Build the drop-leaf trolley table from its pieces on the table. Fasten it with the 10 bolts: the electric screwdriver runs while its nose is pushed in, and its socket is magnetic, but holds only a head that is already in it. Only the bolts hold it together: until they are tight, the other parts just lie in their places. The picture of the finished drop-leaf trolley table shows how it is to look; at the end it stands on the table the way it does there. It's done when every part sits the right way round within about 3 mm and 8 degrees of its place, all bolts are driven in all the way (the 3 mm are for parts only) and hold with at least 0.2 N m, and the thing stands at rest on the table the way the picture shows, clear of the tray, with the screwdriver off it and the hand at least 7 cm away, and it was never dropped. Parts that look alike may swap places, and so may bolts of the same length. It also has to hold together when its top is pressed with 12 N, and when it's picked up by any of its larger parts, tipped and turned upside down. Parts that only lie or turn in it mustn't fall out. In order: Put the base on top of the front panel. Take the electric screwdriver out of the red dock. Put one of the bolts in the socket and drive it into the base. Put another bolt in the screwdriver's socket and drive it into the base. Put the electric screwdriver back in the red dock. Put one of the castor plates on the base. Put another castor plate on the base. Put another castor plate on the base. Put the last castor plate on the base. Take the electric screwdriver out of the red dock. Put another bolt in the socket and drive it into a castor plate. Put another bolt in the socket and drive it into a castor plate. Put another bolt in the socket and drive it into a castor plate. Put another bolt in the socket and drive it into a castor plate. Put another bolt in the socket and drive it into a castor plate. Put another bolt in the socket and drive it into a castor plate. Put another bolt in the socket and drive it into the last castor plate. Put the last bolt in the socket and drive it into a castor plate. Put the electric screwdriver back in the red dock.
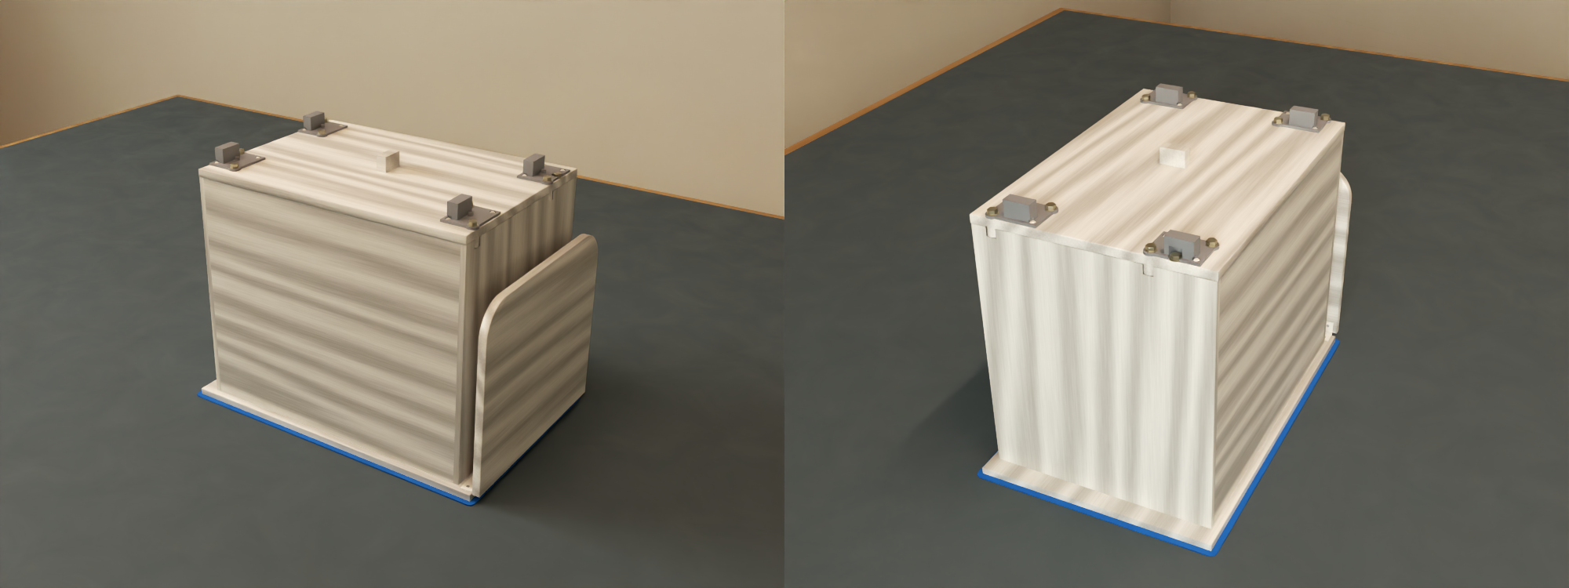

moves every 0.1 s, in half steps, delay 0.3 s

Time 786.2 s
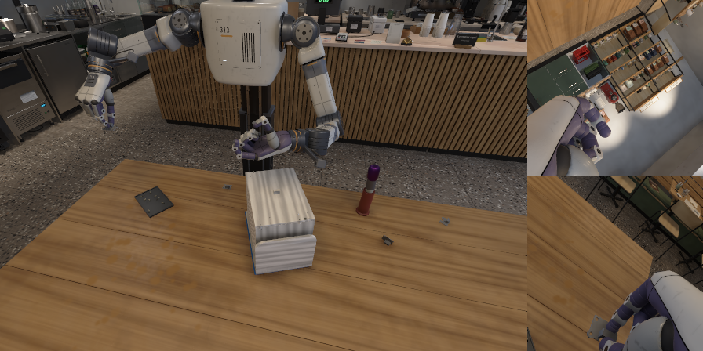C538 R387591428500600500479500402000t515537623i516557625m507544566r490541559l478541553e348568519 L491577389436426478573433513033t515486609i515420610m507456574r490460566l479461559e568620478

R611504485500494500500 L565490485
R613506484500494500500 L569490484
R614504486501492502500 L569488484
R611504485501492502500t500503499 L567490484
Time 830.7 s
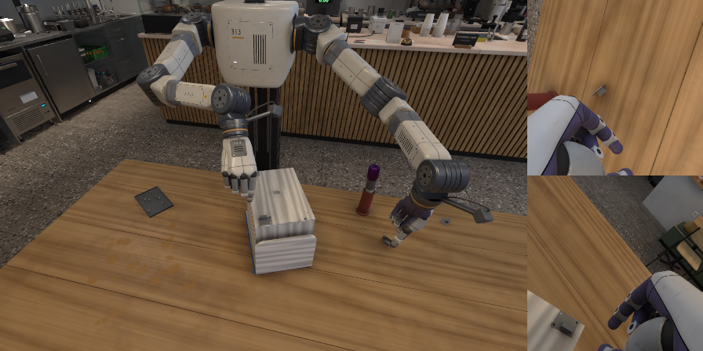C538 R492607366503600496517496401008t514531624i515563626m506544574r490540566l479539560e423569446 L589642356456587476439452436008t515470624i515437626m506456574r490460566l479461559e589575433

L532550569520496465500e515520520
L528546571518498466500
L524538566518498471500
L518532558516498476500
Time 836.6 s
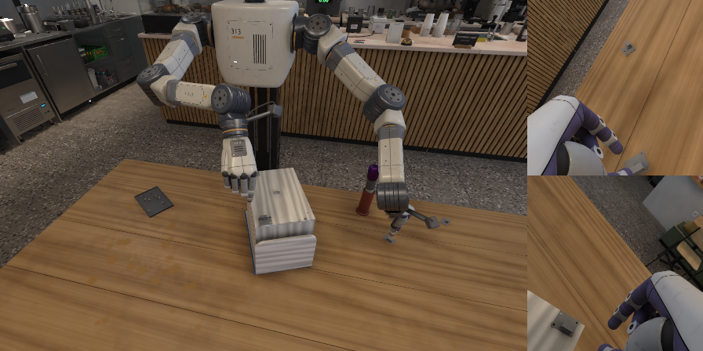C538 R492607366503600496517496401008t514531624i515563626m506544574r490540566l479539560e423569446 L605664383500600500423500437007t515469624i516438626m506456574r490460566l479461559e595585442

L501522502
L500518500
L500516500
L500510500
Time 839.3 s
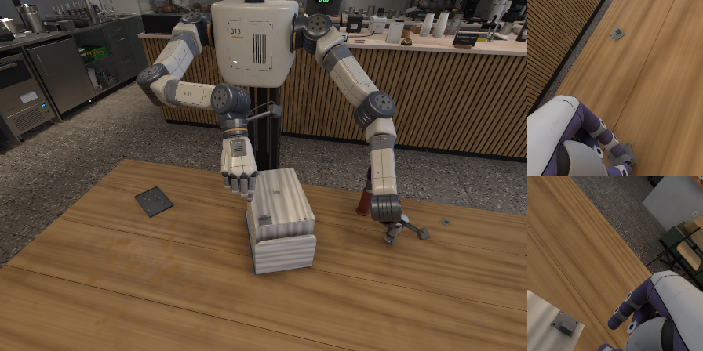C538 R492607367503600496517496401008t514531624i515563626m506544574r490540566l479539560e423569446 L605674383500600500422500438000t515464625i516443626m506456574r490460566l479461560e589589441

Lt501490497i501505497m500500497r500500497l500499498
Lt501489497l500500497
Lt501489497i501506498m500500497r500500497
Lt501491498i501507498m500500497r500500497l500500498
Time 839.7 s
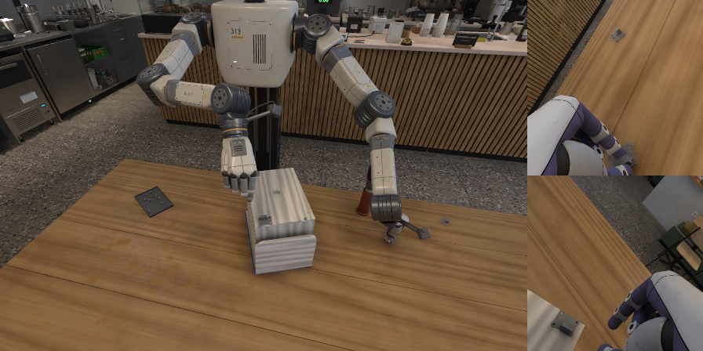C538 R492607367503600496517496401008t514531624i515563626m506544574r490540566l479539560e423569446 L605674384500600500422500437000t515465625i516445626m506456574r490460566l479461560e589589441

Lm500500497r500500497l501499498
L500506500m500500497r500500497l501499498
Lm500500497r500499498l500499498
Lm500500497r500499498
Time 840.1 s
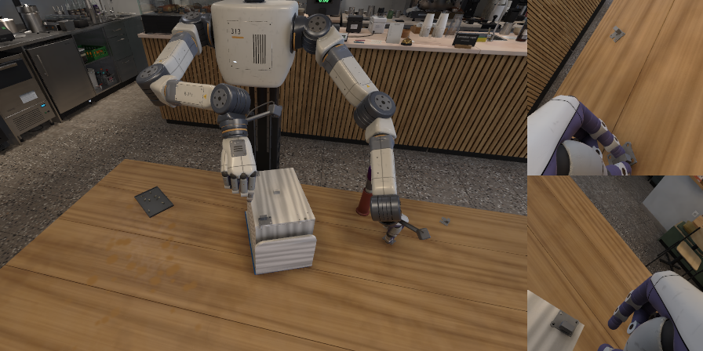C538 R492607366503600496517496401008t514531624i515563626m506544574r490540566l479539560e423569446 L605674383500600500422500438000t515463625i516444626m506456570r490460562l479461556e589589441

Ll500499499
L500500500r499499499
L500486500l500500499
L500468500500502500500
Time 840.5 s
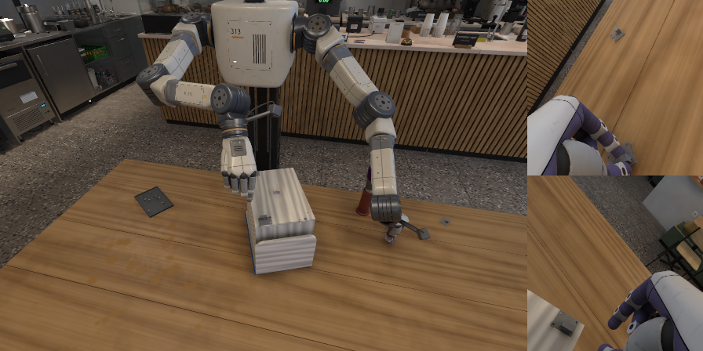C538 R492607367503600496517496401008t514531624i515563626m506544574r490540566l479539560e423569446 L605674383500600500422500438000t515463625i516444626m506456566r490459559l479459554e589589441

L500450500500506500500
L498442501500514500500
L493446503500526500500
L484452503500536500500
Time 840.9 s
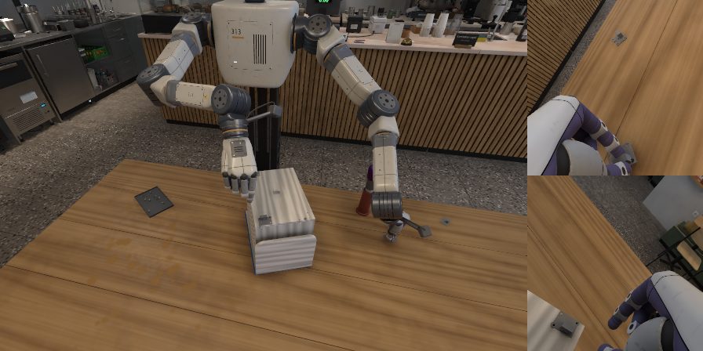C538 R492607366503600496517496401008t514531624i515563626m506544574r490540566l479539560e423569446 L605668383500600500421500439000t515462625i516444626m506456566r490458559l478459553e594587443

L477456503503540501500
L471458504503542501500
L467458505500542500500
L461460506500540500500
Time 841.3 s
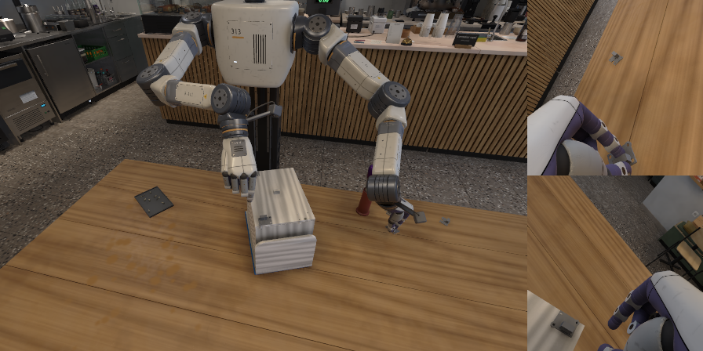C538 R492607366503600496517496401008t514531624i515563626m506544574r490540566l479539560e423569446 L602658384500600500409500458000t515462625i516444626m506456566r490458559l478459553e603582447

L459460505500540500500e524474509
L456460504500542500500
L459458505500542500500
L461458506501540502500
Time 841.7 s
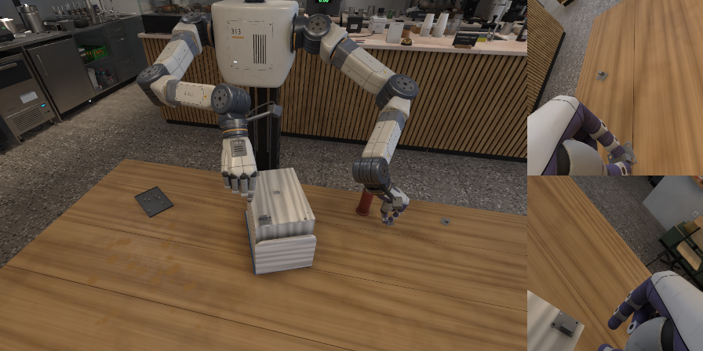C538 R492607366503600496517496401008t514531624i515563626m506544574r490540566l479539560e423569446 L595650385500600500401500485000t515462625i516444626m506456566r490458559l478459553e608577450

L465458504501540502500
L467458505500540500500
L467458503500542500500
L467458505500542500500
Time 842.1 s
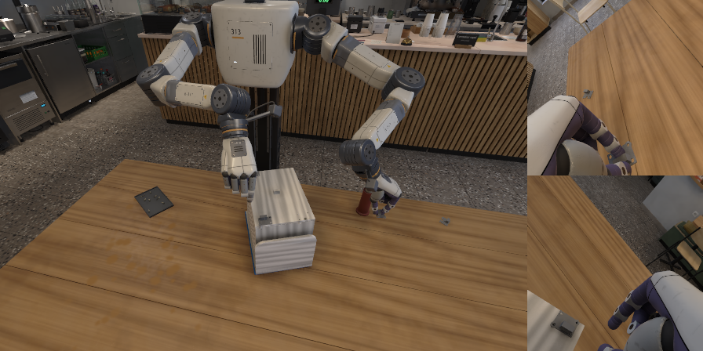C538 R492607366503600496517496401008t514531624i515563626m506544574r490540566l479539560e423569446 L587641386500600500401500514000t515462625i516444626m506456566r490458559l478459553e612573452

L467456505500542500500
L469458504500540500500
L468458503501540502500
L467458503501540502500
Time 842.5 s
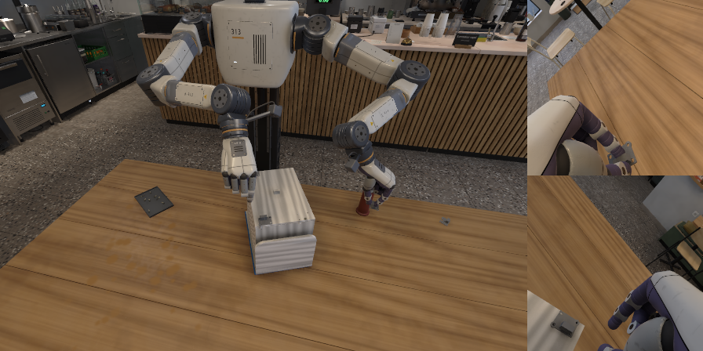C538 R492607366503600496517496401008t514531624i515563626m506544574r490540566l479539560e423569446 L580633387500600500409500542000t515462625i516444626m506456566r490458559l478459553e616568455

L467458503500542500500
L467458503500542500500
L468456503500542500500e514472512
L469456504500540500500
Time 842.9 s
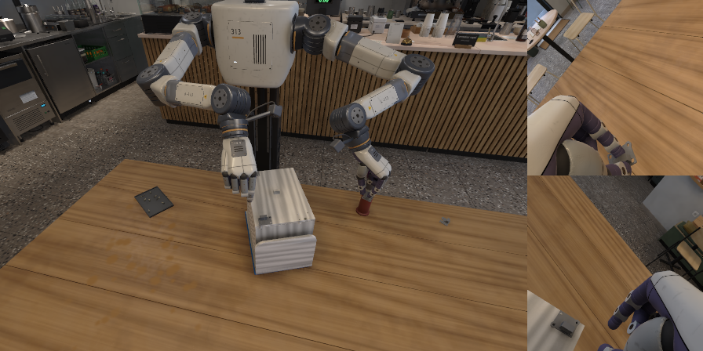C538 R492607366503600496517496401008t514531624i515563626m506544574r490540566l479539560e423569446 L574624388500600500425500566000t515462625i516444626m506456566r490458559l478459553e618564457

L469458504500540500500
L467458503501542502500
L468458503501542502500
L469458504500540500500
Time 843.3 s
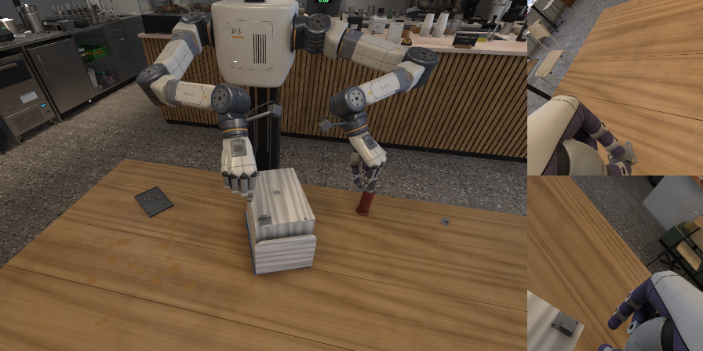C538 R492607366503600496517496401008t514531624i515563626m506544574r490540566l479539560e423568446 L567615389501600500447500585000t515462625i516444626m506456566r490458559l478459553e621559459

L469456504500540500500
L469456504498540501500
L467456505501542502500
L467458505501542502500
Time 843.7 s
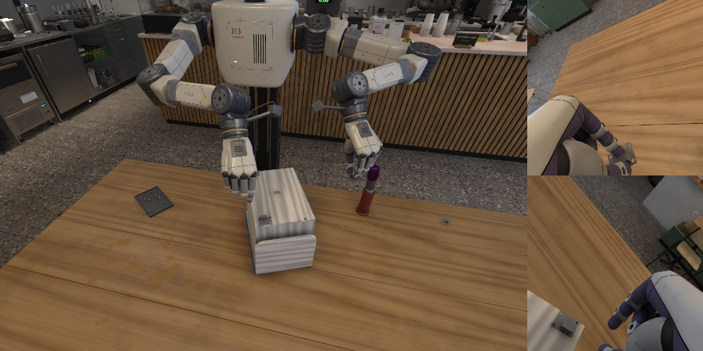C538 R492607366503600496517496401008t514531624i515563626m506544574r490540566l479539560e423568446 L561607389501600500473500596000t515462625i516444626m506456566r490458559l478459553e623556461

L470458502500540500500
L473462503500538500500
L475466502500534500500
L480474504501526502500
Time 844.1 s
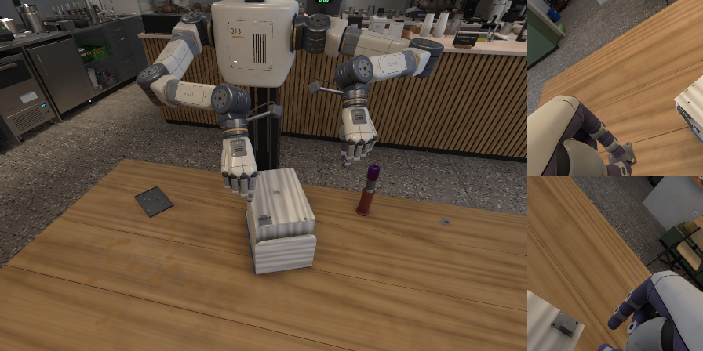C538 R492607366503600496517496401008t514531624i515563626m506544574r490540566l479539560e423568446 L555598390501600500501500600000t515462625i516444626m506456566r490458559l478459553e624554462

L486480502501518502500
L492488501500510500500
L496494500500504500500
hold
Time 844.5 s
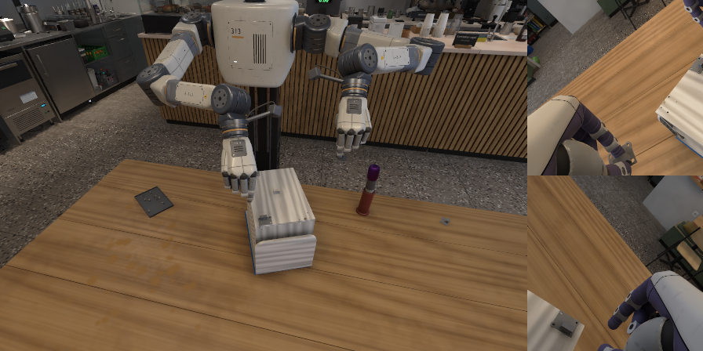C538 R492607366503600496517496401008t514531624i515563626m506544574r490540566l479539560e423568446 L551592391500600500520500598000t515462625i516444626m506456566r490458559l478459553e624552462

hold
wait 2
B500495500
B500485500
B500473500
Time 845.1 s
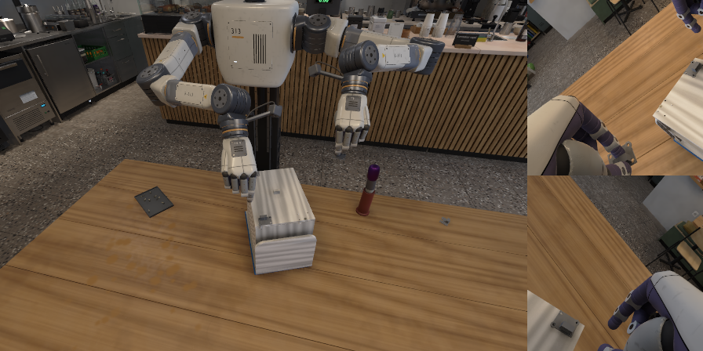C538 R492607366503600496517496401008t514531624i515563626m506544574r490540566l479539560e423568446 L550592391500600500522500598000t515462625i516444626m506456566r490458559l478459553e623552462

B500461500
B499452500
B499444500
B500439500
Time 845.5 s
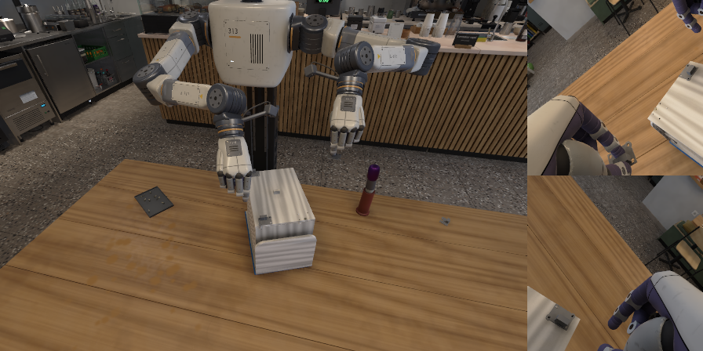C538 R485607368503600496517496401008t514531624i515563626m506544574r490540566l479539560e412568448 L543592392500600500522500598000t515462625i516444626m506456566r490458559l478459553e613552464

L500500500 B499437500
B499437500
B500439500
B499444500
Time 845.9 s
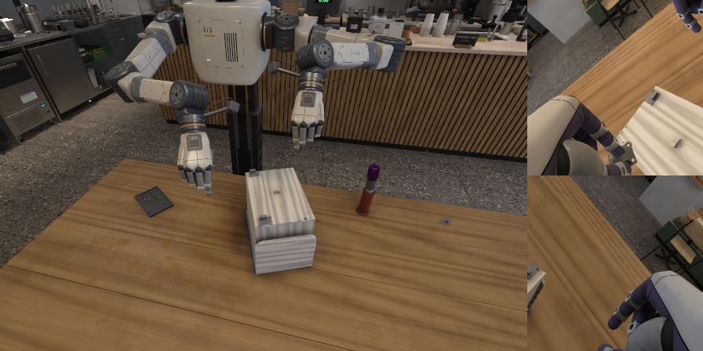C538 R460607374503600496517496401008t514531624i515563626m506544574r490540566l479539560e387568454 L518592398500600500522500598000t515462625i516444626m506456566r490458559l478459553e588552470

B499452500
B500461500
B500471500
B500483500
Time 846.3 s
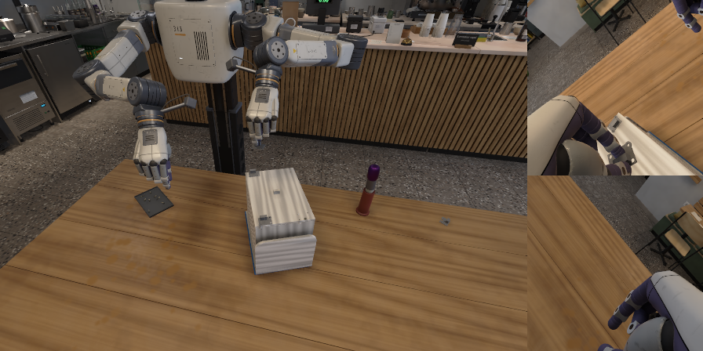C538 R434607380504600496516496401008t514531624i515563626m506544574r490540566l479539560e362568460 L491592405501600500522500598000t515462625i516444626m506456566r490458559l478459553e563552476

hold
hold
hold
hold
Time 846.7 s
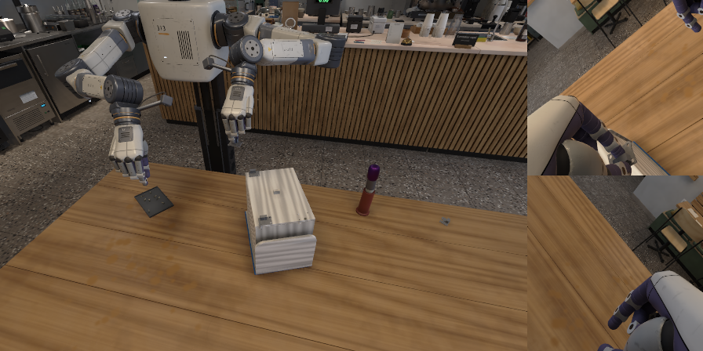C538 R423607383504600496517495401008t514531624i515563626m506544574r490540566l479539560e354569462 L480591407501600500522500598000t515462625i516444626m506456566r490458559l478459553e555552478

hold
hold
hold
hold
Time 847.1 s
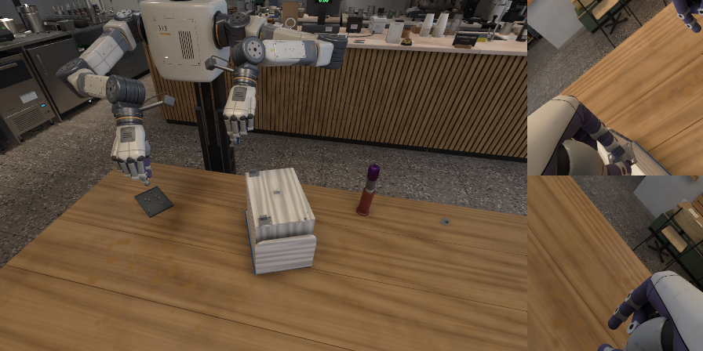C538 R425607382503600496517496401008t514531624i515563626m506544574r490540566l479539560e354568462 L482592407500600500522500598000t515462625i516444626m506456566r490458559l478459553e555552478

hold
hold
hold
hold
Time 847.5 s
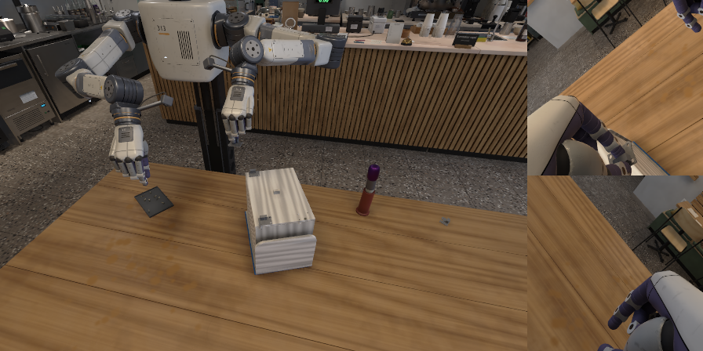C538 R424607382503600496517496401008t514531624i515563626m506544574r490540566l479539560e354568462 L482592407500600500522500598000t515462625i516444626m506456566r490458559l478459553e555552478

L510500504500498500500
L525502509500496500500
L546506515500492500500
L563508521500490500500
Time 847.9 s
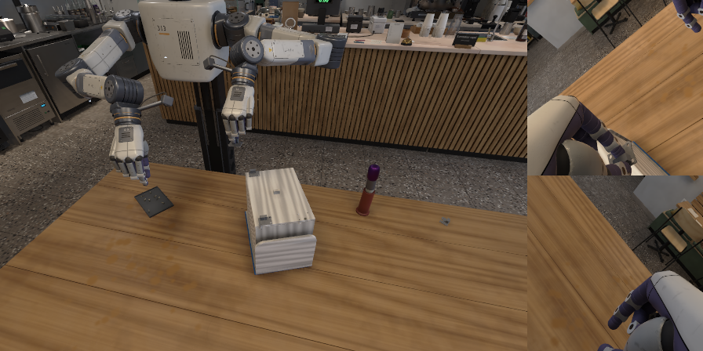C538 R424607382503600496517496401008t514531624i515563626m506544574r490540566l479539560e354568462 L482592407500600500522500598000t515462625i516444626m506456566r490458559l478459553e555552479

L578514525500486500500
L589522530500482500500
L591534531500478500500
L589544530500478500500
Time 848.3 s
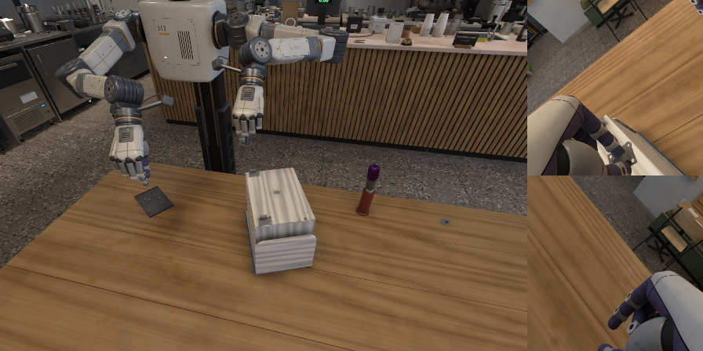C538 R424607382503600496517496401008t514531624i515563626m506544574r490540566l479539560e354568462 L492593410500600500516500599000t515462625i516444626m506456566r490458559l478459553e560547489

L581556526500476500500
L569564523500474500500
L548566516500476500500
L527562508500480500500
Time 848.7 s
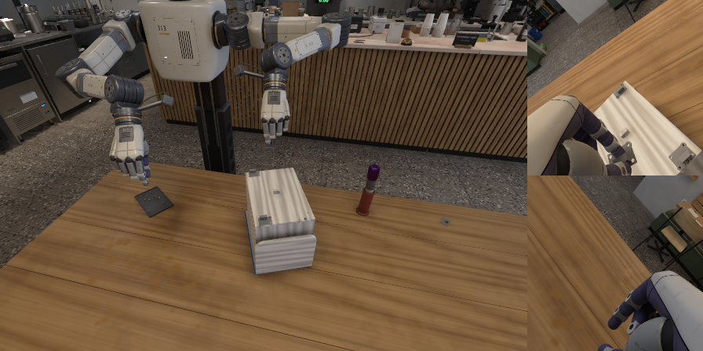C538 R424607382503600496517496401008t514531624i515563626m506544574r490540566l479539560e354568462 L510601416500600500502500600000t515462625i516444626m506456566r490458559l478459553e564538504

L512556503499486498500
L503550501
L500542500
L500536500500500500500
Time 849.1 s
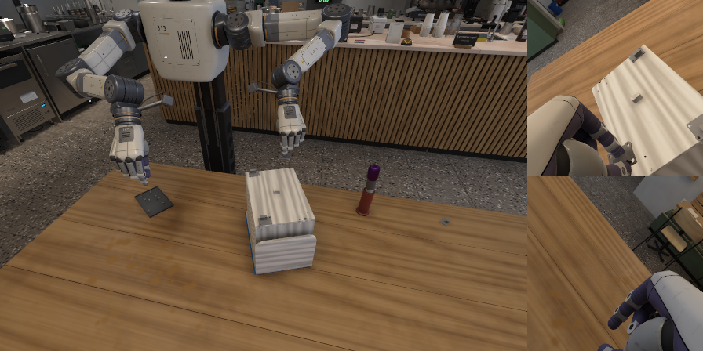C538 R424607382503600496517496401008t514531624i515563626m506544574r490540566l479539560e354568462 L518613419500600500486500599000t515462625i516444626m506456566r490458559l478459553e564537504

L500524500
hold
hold
L500500500
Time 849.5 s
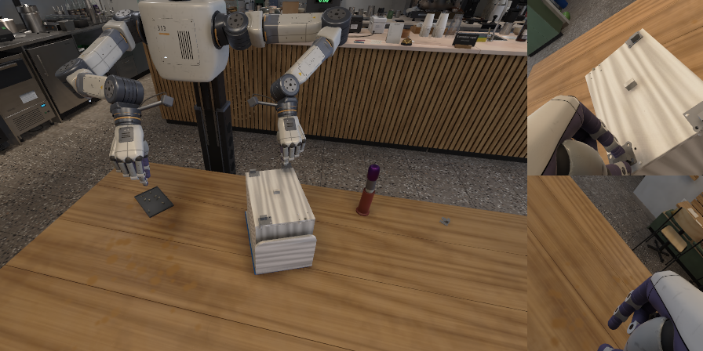C538 R424607382503600496517496401008t514531624i515563626m506544574r490540566l479539560e354568462 L518622419500600500485500599000t515462625i516444626m506456566r490458559l478459553e564540502

hold
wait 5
L500504500498496501500
L500508500497492499500
L500510500
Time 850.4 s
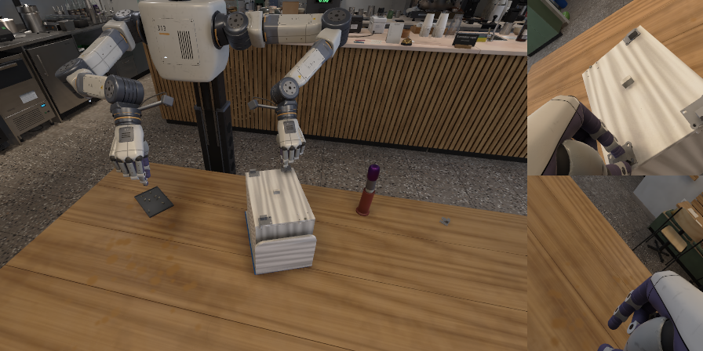C538 R424607382503600496517496401008t514531624i515563626m506544574r490540566l479539560e354568462 L518622419500600500485500599000t515462625i516444626m506456566r490458559l478459553e564540501

L500510500
L500510500
L500508500
L499504498
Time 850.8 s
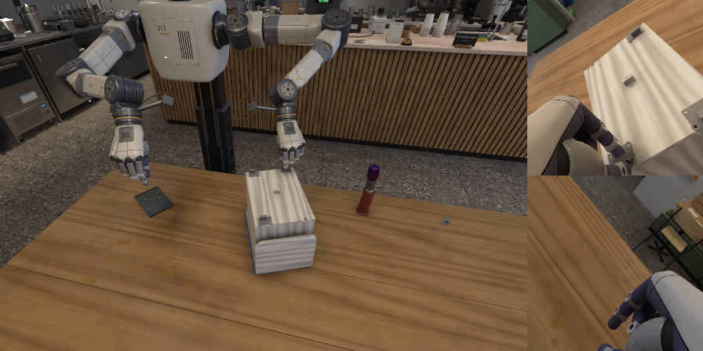C538 R424607382503600496517496401008t514531624i515563626m506544574r490540566l479539560e354568462 L518624419501600499481501598000t515462625i516444626m506456566r490458559l478459553e563541501

L499504498
L500504500500498500500
L501502502500494500500
hold
L497502499t500493498
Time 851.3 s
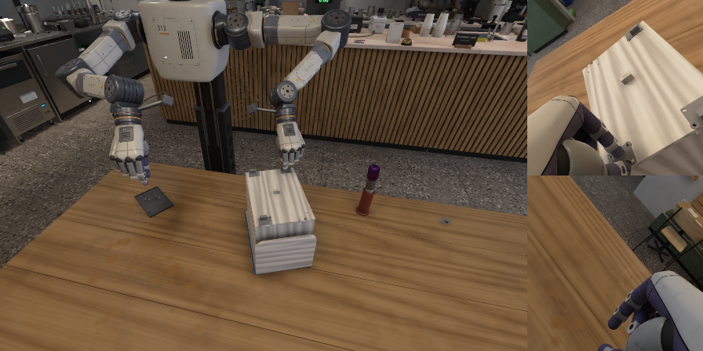C538 R424607383503600496517496401008t514531624i515563626m506544574r490540566l479539560e354568462 L518625419501600499481501598000t515461625i516446625m506456566r489458559l479459553e563541500

L499502498501504502500
L502502499501510502500
L503502501500510500500t501494498
L499502503
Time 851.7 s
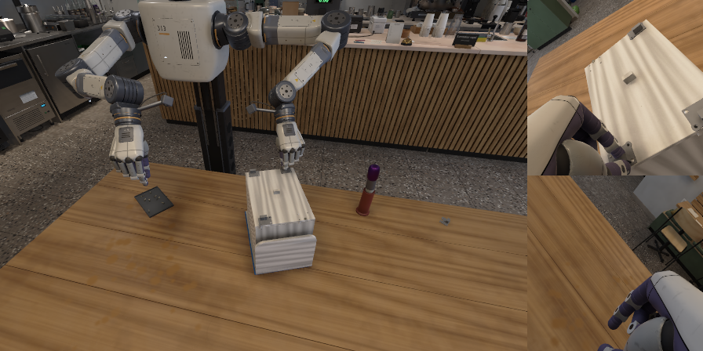C538 R424607382503600496517496401008t514531624i515563626m506544574r490540566l479539560e354568462 L518625419501600499479502598000t515460624i516446625m506456566r489458559l479459553e563541500

L498502501500498500500
L500502500500494500500
Li501506498
hold
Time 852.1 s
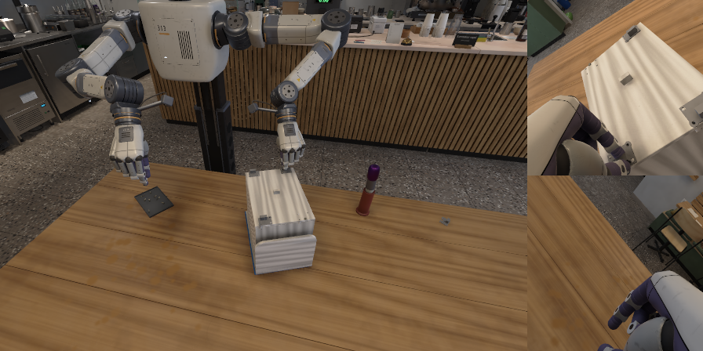C538 R424607382503600496517496401008t514531624i515563626m506544574r490540566l479539560e354568462 L518625419501600498484502599000t516460624i516446625m506456566r489458559l479459553e563541501

L499500498
hold
hold
hold
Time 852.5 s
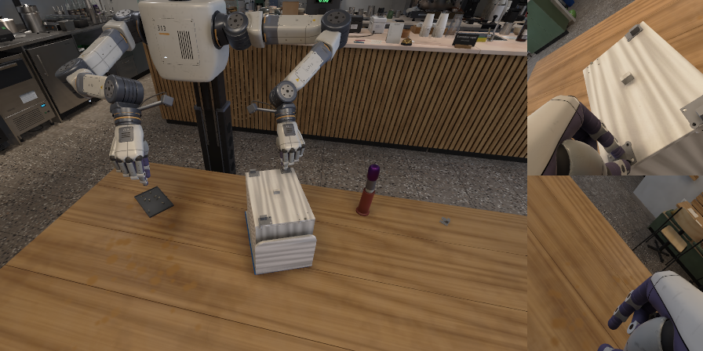C538 R424607382503600496517496401008t514531624i515563626m506544574r490540566l479539560e354568462 L518625419501600498481502598000t515460624i516446625m506456566r489458559l479459553e563541500

hold
hold
hold
hold
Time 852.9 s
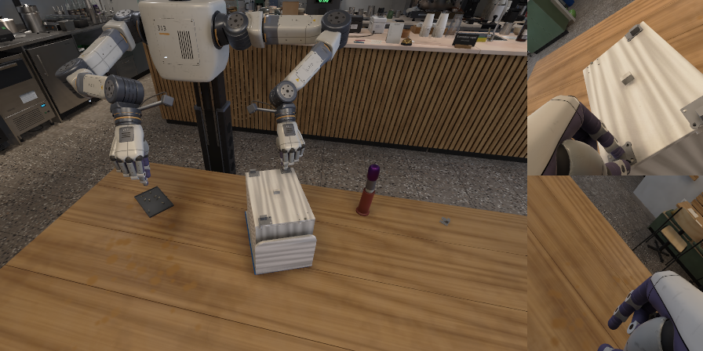C538 R424607382503600496517496401008t514531624i515563626m506544574r490540566l479539560e354568462 L518625419501600498481502598000t515460624i516446625m506456566r489458559l479459553e563541500

Lt500497499i500504499
L500500500t500499500i500501500
Lt500502500i500498500
Lt500504500i499496500
hold
Lt500503500i500498500
Lt500502500i500499500m500500504r500501503l500501503
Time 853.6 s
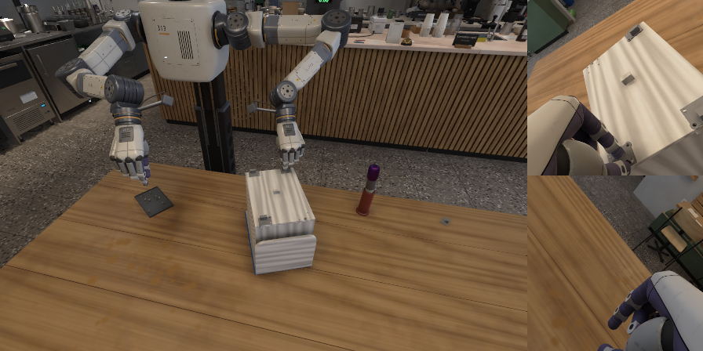C538 R424607382503600496517496401008t514531624i515563626m506544574r490540566l479539560e354568462 L518625419501600498481502598000t515461624i516445625m506456566r489458559l479459553e563541500

Li500499500m500500506r500501505l500501505
Lt500503500i499497500m500500506r501501505l500501505
Lm500500504r501501504l500501504
Lm500500503
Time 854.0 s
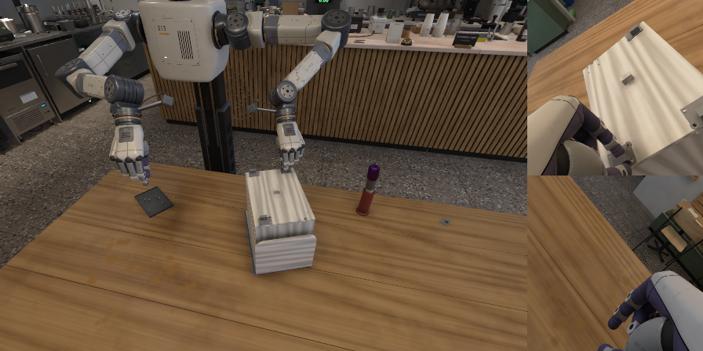C538 R424607382503600496517496401008t514531624i515563626m506544574r490540566l479539560e354568462 L518625419501600498481502598001t515465624i516442625m506456568r489459560l479460554e563541500

Li500499500r500500502l500500501
Lt500502500i500497500
hold
Lt500502500
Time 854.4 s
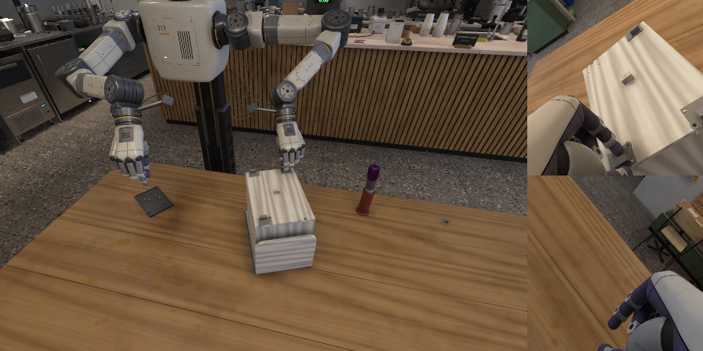C538 R424607382503600496517496401008t514531624i515563626m506544574r490540566l479539560e354568462 L518625419501600498481502598005t515467624i515439625m506456574r490460566l479461559e563541500

hold
L500496500
L500486500
L500474500
L500464500
L500460500
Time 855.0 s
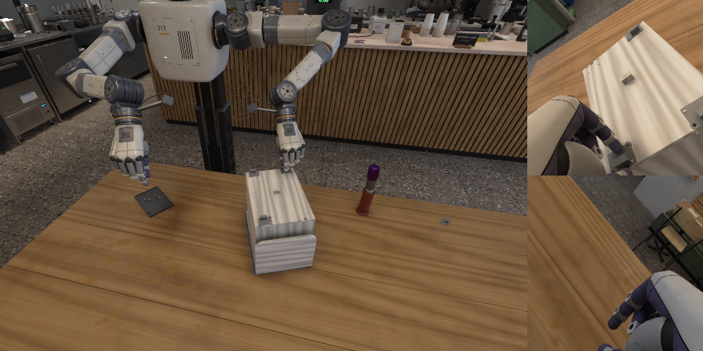C538 R424607382503600496517496401008t514531624i515563626m506544574r490540566l479539560e354568462 L518624419501600499481502598008t515470624i516437625m506456574r490460566l479461559e563541501

L500462500
L500472500
L500486500
hold
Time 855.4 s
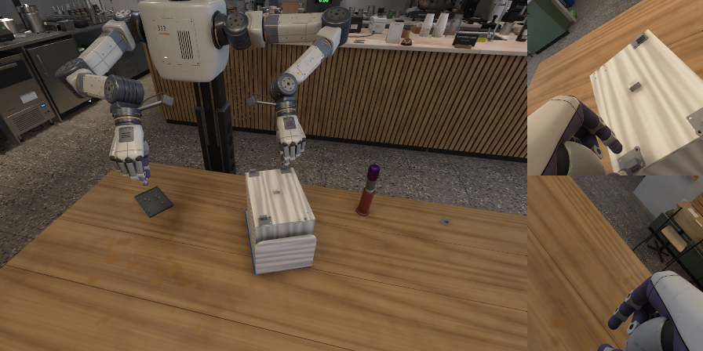C538 R424607382503600496517496401008t514531624i515563626m506544574r490540566l479539560e354568462 L518617419501600498481502598008t515470624i516437625m506456574r490460566l479461559e564538503

hold
L500500500
hold
hold
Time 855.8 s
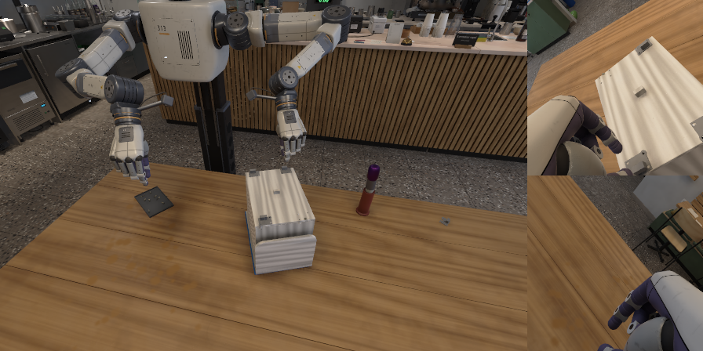C538 R424607382503600496517496401008t514531624i515563626m506544574r490540566l479539560e354568462 L518615419501600498481502598008t515470624i516437625m506456574r490460566l479461559e564538504

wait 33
R500496500 L500496500
R500484500e500484500 L500484500e500484500
R500466500e500466500 L500466500e500466500
R500450500e500448500 L500450500e500450500
R500442500e500442500 L498442501e499442498
R500438500e501438502 L498440501e499438498
R500442500e501442502 L500444500e500440500
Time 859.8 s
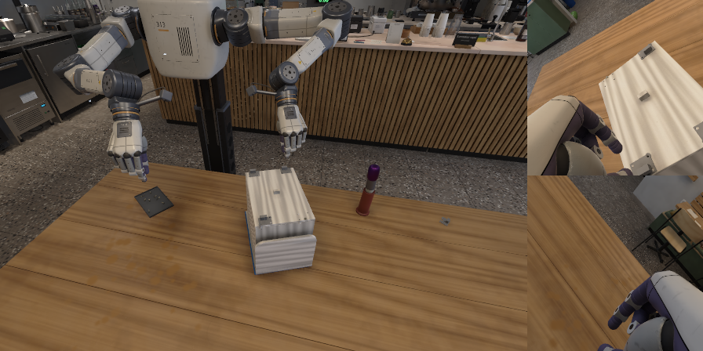C538 R424601382503600496517496401008t514531624i515563626m506544574r490540566l479539560e354563462 L518608419501600498481502598008t515470624i516437625m506456574r490460566l479461559e564532504

R500452500e502450504 L500452500e502450499
R500468500e502464504 L500466500
Le502484499
hold
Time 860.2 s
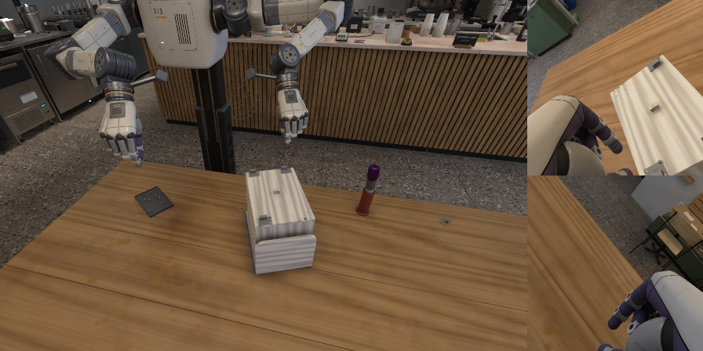C538 R424590382503600496517496401008t514531624i515563626m506544574r490540566l479539560e354551461 L518597419501600499481502598008t515470624i516437625m506456574r490460566l479461559e564520504

hold
hold
hold
hold
